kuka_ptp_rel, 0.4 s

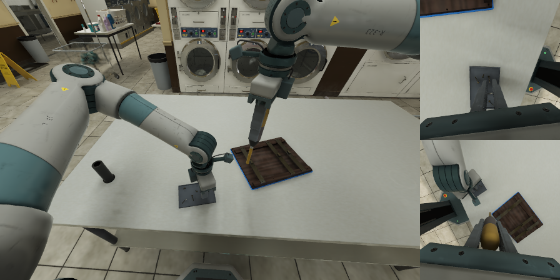R joints 114 33 -89 118 -66 93 25, 474 -110 319, 0 0 -100, 87 -49 0, 35. L joints 97 19 -115 126 -98 68 40, 424 44 40, 0 1 -100, -92 -38 0, 15. Torso joints 638. Base. Camera 138 3 607, 72 4 -70, 5 -100 0

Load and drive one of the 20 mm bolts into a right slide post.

R: GRIP(25.2)
L: PTP_REL {A1 -0.06, A2 0.01, A3 -0.02, A4 -0.02, A5 -0.07, A6 0.00, A7 0.00}
